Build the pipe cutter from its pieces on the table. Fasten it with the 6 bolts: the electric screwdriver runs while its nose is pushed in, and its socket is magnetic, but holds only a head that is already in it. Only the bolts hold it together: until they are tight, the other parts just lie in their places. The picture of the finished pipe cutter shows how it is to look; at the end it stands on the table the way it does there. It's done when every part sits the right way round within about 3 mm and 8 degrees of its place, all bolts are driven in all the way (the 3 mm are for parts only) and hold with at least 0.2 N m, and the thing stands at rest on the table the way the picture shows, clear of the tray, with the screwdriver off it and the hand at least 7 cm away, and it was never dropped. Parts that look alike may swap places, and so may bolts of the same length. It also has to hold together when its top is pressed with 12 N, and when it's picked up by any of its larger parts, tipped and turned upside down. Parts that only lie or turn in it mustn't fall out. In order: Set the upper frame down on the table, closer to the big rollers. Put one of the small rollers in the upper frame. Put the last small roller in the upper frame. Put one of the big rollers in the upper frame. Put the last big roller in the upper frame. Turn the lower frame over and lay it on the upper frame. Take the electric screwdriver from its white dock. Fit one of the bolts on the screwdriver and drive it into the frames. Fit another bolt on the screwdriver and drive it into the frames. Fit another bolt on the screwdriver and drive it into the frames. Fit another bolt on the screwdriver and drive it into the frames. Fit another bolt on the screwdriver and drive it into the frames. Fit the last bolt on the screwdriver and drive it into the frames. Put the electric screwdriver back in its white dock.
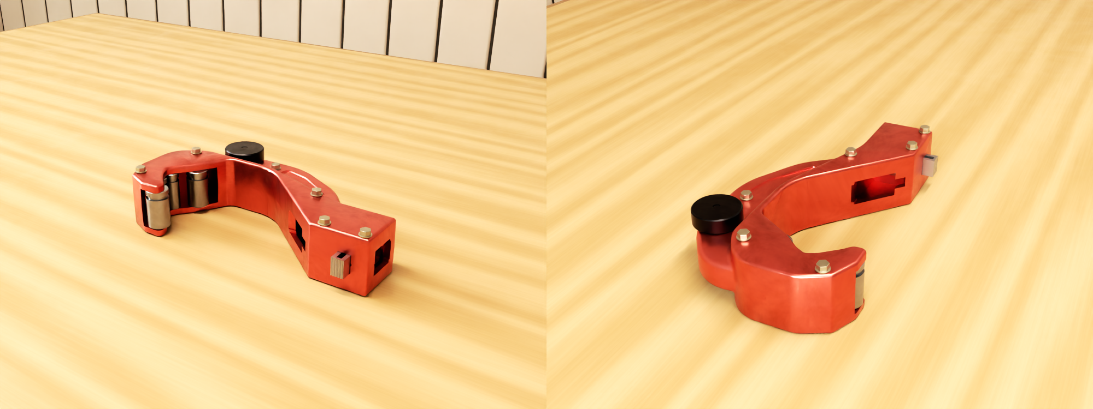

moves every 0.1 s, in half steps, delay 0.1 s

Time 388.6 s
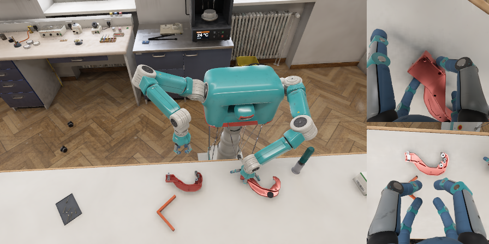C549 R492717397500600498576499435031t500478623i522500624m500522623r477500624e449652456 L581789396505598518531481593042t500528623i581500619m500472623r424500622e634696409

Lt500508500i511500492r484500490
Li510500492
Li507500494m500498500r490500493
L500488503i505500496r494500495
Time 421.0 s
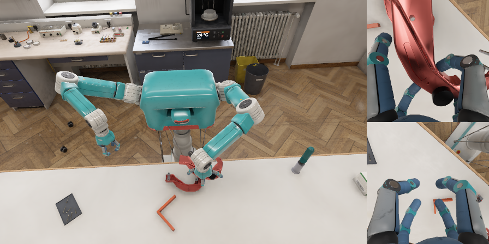C549 R404716398500600499600500494041t500473623i527500623m500527623r473500623e355656453 L516740373508598519512480597036t500525611i575500622m500476609r418500618e565665407

R537490512500438500500t500498500i502500500m500502500r498500500 L442562523492486503500e460518491
R539492514499438501500t500494500i506500500m500506500r494500500 L444556522492486503500
R539494514499438501500t500498500i501500500m500502500r499500500 L451548521492486503500
R540496512501438501500t500494500i506500500m500506500r494500500 L462536515494490503500
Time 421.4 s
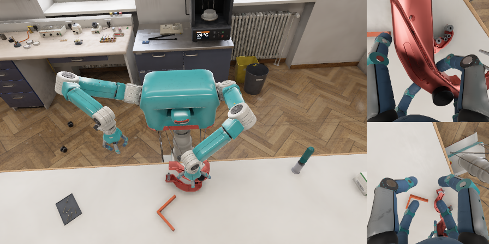C549 R413715401500600499591501541050t500468623i531500623m500531623r469500623e358653449 L503755377505599513501487599035t500525611i575500622m500476609r418500618e556670405

R542496511501438501500t500499500i501500500m500501500r499500500 L475524510497494503500
R543496512500438500500t500494500i507500500m500507500r493500500 L486512506497496503500
R540496515500438500500t500499500i502500500m500502500r498500500e523488483
R540498515500438500500t500494500i507500500m500507500r493500500
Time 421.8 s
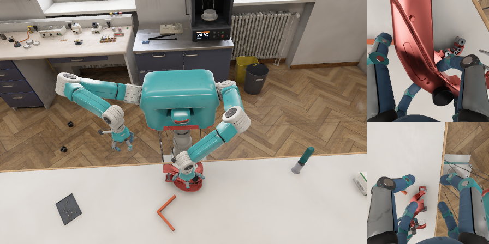C549 R422715403499600499563501578058t500464623i535500623m500535623r465500623e362651444 L497762380502600510495490599035t500525611i575500622m500476609r419500618e552673404

R545500513500438500500t500499500i501500500m500501500r499500500 L500492503
R547500510500438500500t500494500i507500500m500507500r493500500
R546500512500438500500t500499500i501500500m500501500r499500500
R547502513500438500500t500493500i507500500m500507500r493500500e531488472
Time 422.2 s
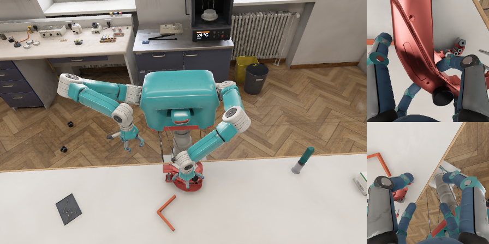C549 R431715405499600499520501598067t500460623i540500623m500540623r460500623e368649438 L497762380502600509495491599035t500525611i575500622m500476609r419500618e552673404

R550502513500438500500t500499500i501500500m500501500r499500500
R550504513500438500500t500493500i507500500m500507500r493500500
R550506513500438500500t500499500i501500500m500501500r499500500
R552508512500438500500t500494500i507500500m500507500r493500500
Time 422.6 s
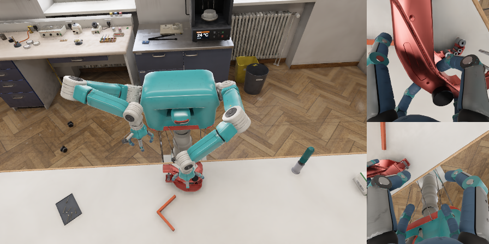C549 R442717408499600499473501596076t500455623i544500623m500544623r456500623e375647431 L497762380502600509495491599035t500525611i575500622m500476609r419500618e552673404

R553510513500438500500t500499500i502500500m500501500r498500500e544500467
R554510512500438500500t500494500i507500500m500507500r493500500
R554510512501438499500t500498500i501500500m500501500r499500500
R556510513501438499500t500493500i507500500m500507500r493500500
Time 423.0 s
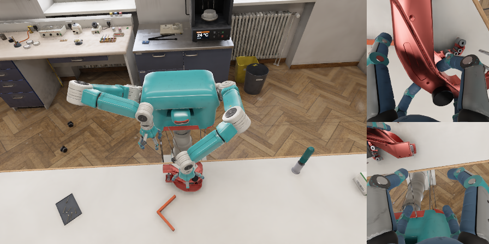C549 R454719410499600499432500574085t500451624i549500623m500549623r451500623e385648423 L497762380502600509495491599035t500525611i575500622m500476609r419500618e552673404

R557512514500438500500t500497500i501500500m500501500r499500500
R559512513500438500500t500494500i507500500m500507500r493500500e558506469
R560514511500440500500t500498500i501500500m500501500r499500500
R561514513499440499500t500494500i507500500m500507500r493500500
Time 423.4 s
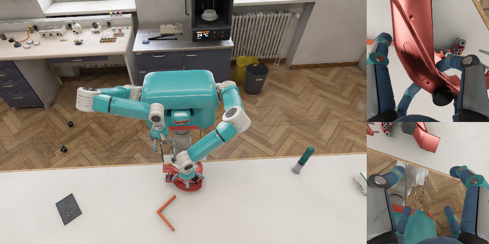C549 R466723412499600500406499535095t500445624i553500624m500553623r447500623e397650416 L497762380502600509495491599035t500525611i575500622m500476609r419500618e552673404

R561516513500438500500t500498500i501500500m500502500r499500500
R561516513500436500500t500494500i507500500m500507500r493500500
R561518513501438499500t500498500i502500500m500502500r498500500
R563518514501438499500t500494499i507500499m500507499r493500499
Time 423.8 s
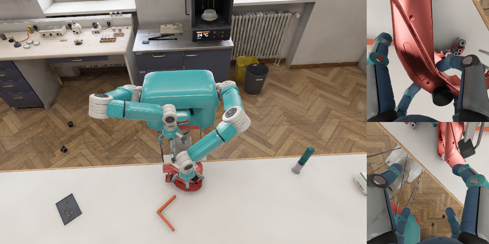C549 R480727414499600500401499488104t500441624i558500624m500558624r442500624e411654409 L497762380502600509495491599035t500525611i575500622m500476609r419500618e552673404

R564518515499438499500t500498499i502500499m500502499r498500499e566522487
R563518517499438499500t500495500i507500500m500507500r493500500
R564520515500438500500t500498500i502500500m500502500r498500500
R564522515500438500500t500495500i506500500m500506500r494500500
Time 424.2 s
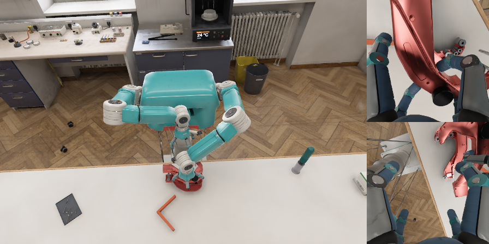C549 R494731417500600500417500445114t500436623i563500623m500563623r437500623e425660406 L497762380502600509495491599035t500525611i575500622m500476609r419500618e552673404

R566524517501438499500t500497500i502500500m500502500r498500500
R566522517501438499500t500495500i506500500m500506500r494500500
R564520515499440499500t500498500i502500500m500502500r498500500
R556518513499450499500t500497500i504500500m500504500r496500500
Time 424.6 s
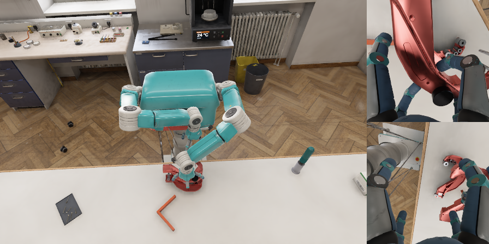C549 R508737420500600501451500413125t500431623i569500623m500569623r431500623e439668405 L497762380502600509495491599035t500525611i575500622m500476609r419500618e552673404

R542512511500462500500
R524506506500476500500
hold
hold
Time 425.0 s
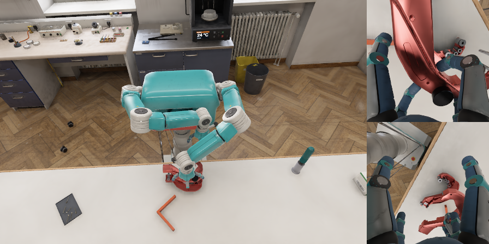C549 R517741422499600500479500402126t500427623i573500623m500573623r427500623e448673406 L497762380502600509495491599035t500525611i575500622m500476609r419500618e552673404

hold
hold
hold
hold
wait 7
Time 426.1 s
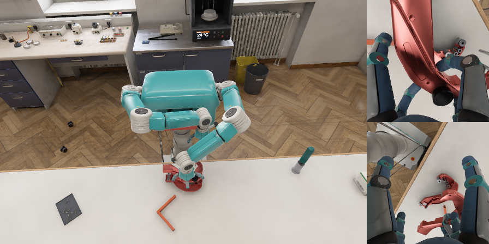C549 R517741422500600500479500402126t500427623i573500623m500573623r427500623e448673406 L497762380502600509495491599035t500525611i575500622m500476609r419500618e552673404

hold
hold
hold
hold
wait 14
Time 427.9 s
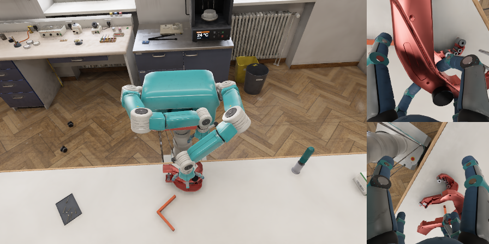C549 R517741422500600500479500402126t500427623i573500623m500573623r427500623e448673406 L497762380502600509495491599035t500525611i575500622m500476609r419500618e552673404

hold
hold
hold
hold
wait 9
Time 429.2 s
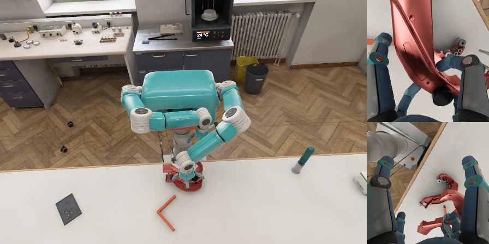C549 R517741422500600500479500402126t500427623i573500623m500573623r427500623e448673406 L497762380502600509495491599035t500525611i575500622m500476609r419500618e552673404

hold
hold
hold
hold
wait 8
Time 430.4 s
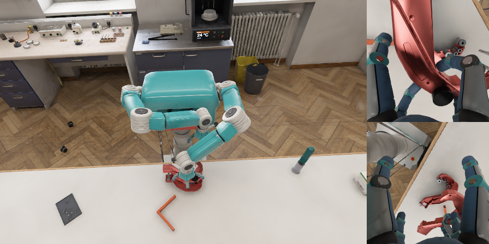C549 R517741422500600500479500402126t500427623i573500623m500573623r427500623e448673406 L497762380502600509495491599035t500525611i575500622m500476609r419500618e552673404

hold
hold
hold
hold
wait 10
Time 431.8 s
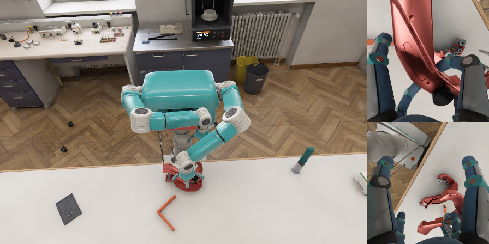C549 R517741422500600500479500402126t500427623i573500623m500573623r427500623e448673406 L497762380502600509495491599035t500525611i575500622m500476609r419500618e552673404

hold
hold
hold
hold
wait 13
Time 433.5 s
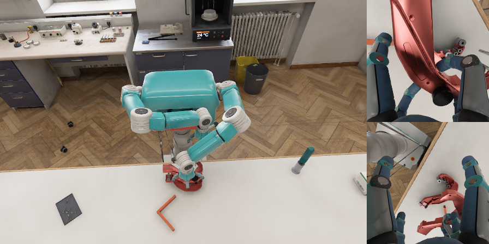C549 R517741422500600500479500402126t500427623i573500623m500573623r427500623e448673406 L497762380502600509495491599035t500525611i575500622m500476609r419500618e552673404

hold
hold
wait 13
L499504501
L500518500
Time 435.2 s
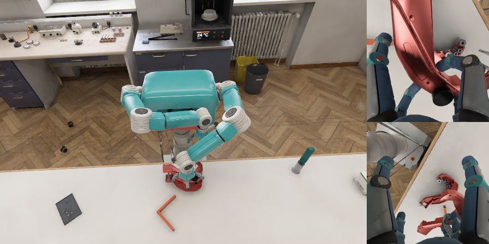C549 R517741422500600500479500402126t500427623i573500623m500573623r427500623e448673406 L497762380502600509495491599035t500525611i575500622m500476609r419500618e552673404

L500534500
L501544499
L501544501
L503534503499500499500e489518498
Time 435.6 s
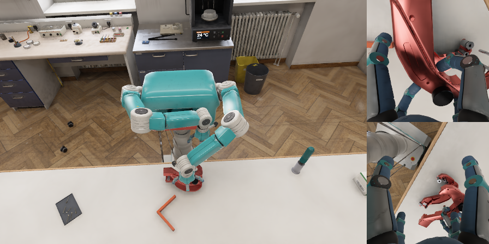C549 R517741422500600500479500402126t500427623i573500623m500573623r427500623e448673406 L497771379502600510495491599035t500525611i575500622m500476609r419500619e551678402

Re500494503 L501518501
hold
hold
R500500503 L500496503
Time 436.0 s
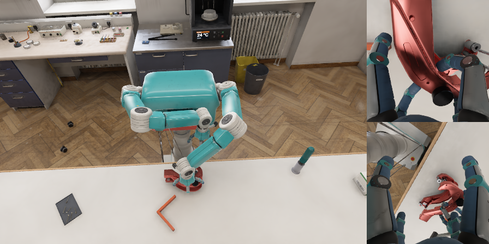C549 R517740422500600500479500402126t500427623i573500623m500573623r427500623e448672406 L497775379502600509495492600035t500525611i575500622m500476609r419500619e549681402

hold
hold
hold
hold
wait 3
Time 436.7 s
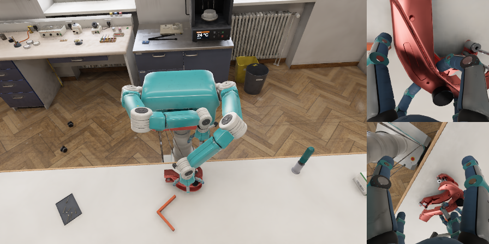C549 R517741422500600500479500402126t500427623i573500623m500573623r427500623e449672406 L497775379502600509495491600035t500525611i575500622m500476609r419500619e549681402

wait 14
L500498503503500500500
L499502504506502500500
L497506503506504500500
L499508504506504500500
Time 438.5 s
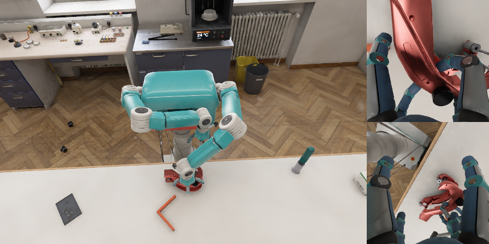C549 R517741422500600500479500402126t500427623i573500623m500573623r427500623e449672406 L497776380502599510496490599035t500525611i575500622m500476609r419500619e549682402

L499508504508504500500
L497508506508504500500
L497506506506504500500
hold
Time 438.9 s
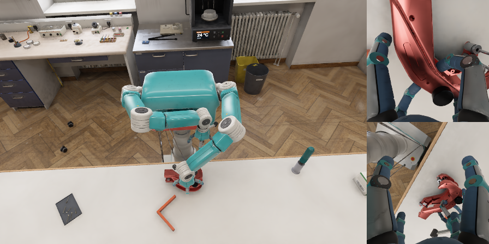C549 R517741422500600500479500402126t500427623i573500623m500573623r427500623e449672406 L497779380503599515499485599035t500525611i575500622m500476609r419500619e548686401

hold
hold
hold
hold
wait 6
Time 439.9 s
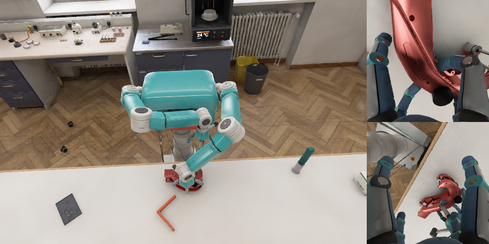C549 R517740422500600500479500402126t500427623i573500623m500573623r427500623e449672406 L497780381503599516500484599035t500525611i575500622m500476609r419500619e548687401

hold
hold
hold
hold
hold
Lm500520489
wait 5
L501496501
L501496501501500499500
Lm500520488
hold
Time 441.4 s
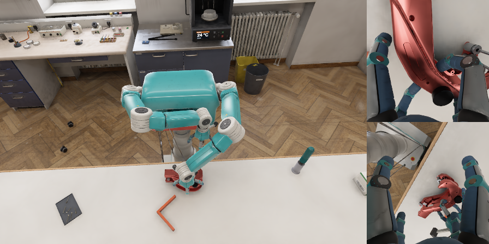C549 R517740422500600500479500402126t500427623i573500623m500573623r427500623e449672406 L497780380504599516500484599035t500525611i575500622m500476609r419500619e548687401

L500496500
hold
hold
L500494503
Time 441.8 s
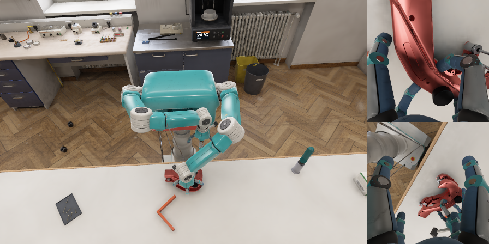C549 R517741422500600500479500402126t500427623i573500623m500573623r427500623e449672406 L497780380504599516500484599035t500525611i575500622m500476609r419500619e548687401

hold
hold
L501498501
L501500501
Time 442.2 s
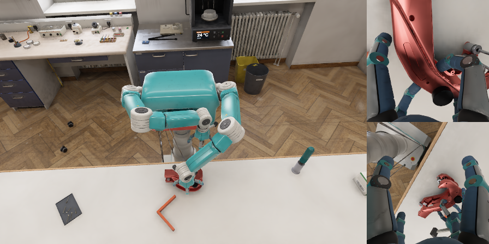C549 R517740422500600500479500402126t500427623i573500623m500573623r427500623e449672406 L497780380504599516500484599035t500525611i575500622m500476609r419500619e548687401

L499502501
L499500501
L500502503
hold
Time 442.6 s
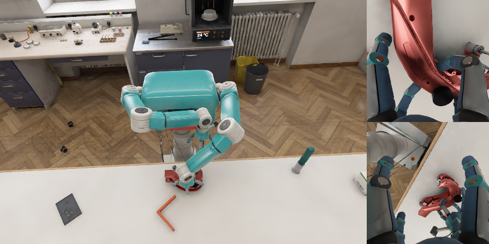C549 R517740422500600500479500402126t500427623i573500623m500573623r427500623e449672406 L497781380504599516500484599035t500525611i575500622m500476609r419500619e547688401

L500498503
hold
hold
hold
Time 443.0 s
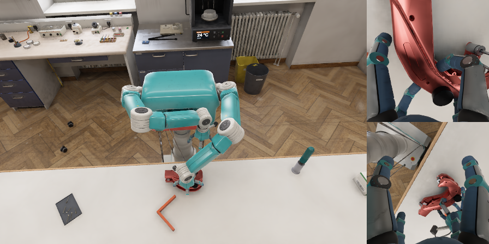C549 R517740422500600500479500402126t500427623i573500623m500573623r427500623e449672406 L497782380504599516500484599035t500525611i575500622m500476609r419500619e547689401

hold
hold
hold
hold
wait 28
